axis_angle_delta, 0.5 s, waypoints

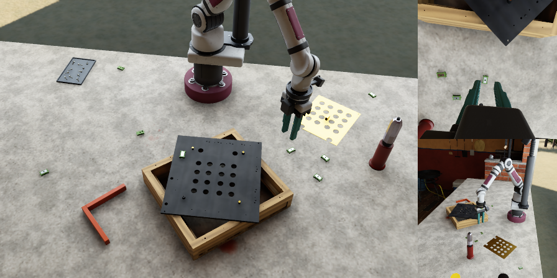R 274 280 95, -1 -2 -100, -75 -67 2, 25. Camera 1135 170 966, -67 -10 -73, -15 99 0

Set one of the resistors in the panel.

position: -1.0 1.7 -5.5; rotation: 0.26 -0.03 -0.96 3.7
